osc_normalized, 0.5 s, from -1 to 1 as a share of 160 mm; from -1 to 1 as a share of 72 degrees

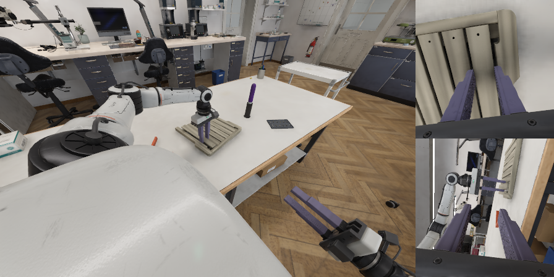R 449 82 900, 0 100 0, 0 0 -100, 46. L 432 552 803, 0 0 -100, -98 -20 0, 33. Base. Head 55 42. Camera 118 69 1321, 43 61 -67, 82 -57 0

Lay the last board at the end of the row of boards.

[0.000, 0.000, 0.000, 0.000, 0.000, 0.000, 0.28, -0.002, -0.001, -0.017, 0.000, 0.000, 0.000, 0.25, 0.000, 0.000, 0.000, 0.000, 0.000]
